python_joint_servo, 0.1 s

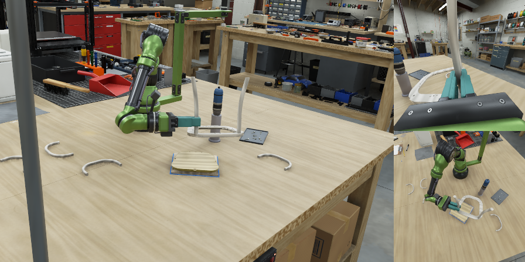R joints 30 48 -23 103 38 140 -35, 421 -143 170, 61 79 1, 78 -60 20, 13. Camera 1208 -1032 596, -62 70 -36, 73 68 6
arm.servo_j([0.520, 0.830, -0.399, 1.798, 0.665, 2.441, -0.603])
arm.gripper.move(0.013)

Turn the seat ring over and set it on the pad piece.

arm.servo_j([0.596, 0.918, -0.415, 1.772, 0.675, 2.469, -0.562])
arm.gripper.move(0.000)
